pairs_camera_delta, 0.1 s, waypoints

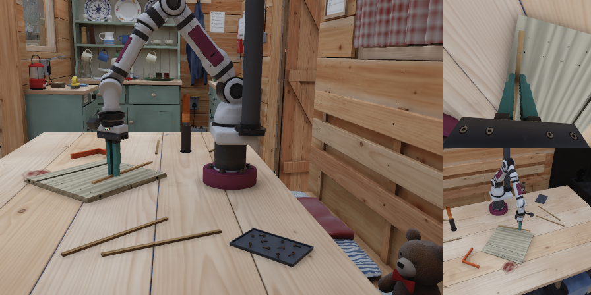R -308 70 1162, -2 98 21, -89 -11 43, 8. Camera 1149, 2 -98 -22

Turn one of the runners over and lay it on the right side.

position x=-4 y=+12 z=+7 rotation rx=+0.0 ry=+7.2 rz=+1.8 grip=-8
